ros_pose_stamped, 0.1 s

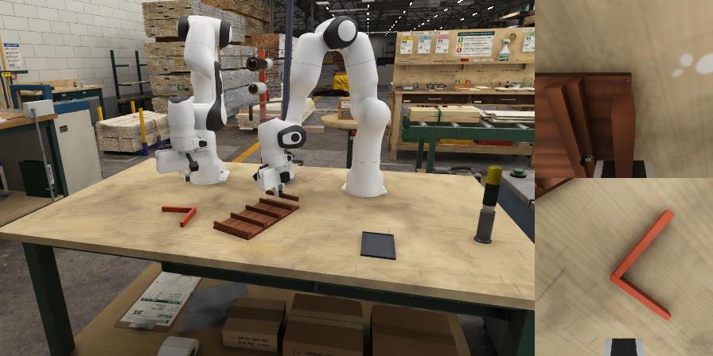R 430 -262 138, 0 0 -100, 71 -71 0, 0. L 269 40 46, 6 16 -98, -93 36 0, 10. Camera 1548 340 538, -92 -25 -31, -25 97 -2
right_pose: {position: {x: 0.4297, y: -0.2618, z: 0.1384}, orientation: {x: 0.924, y: 0.381, z: 0.001, w: 0.000}}
right_gripper: {position: 0.0000}
left_pose: {position: {x: 0.2694, y: 0.0399, z: 0.0464}, orientation: {x: -0.562, y: 0.822, z: 0.048, w: 0.072}}
left_gripper: {position: 0.0099}

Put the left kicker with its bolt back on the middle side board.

left_pose: {position: {x: 0.2685, y: 0.0397, z: 0.0394}, orientation: {x: -0.563, y: 0.822, z: 0.049, w: 0.070}}
left_gripper: {position: 0.0060}
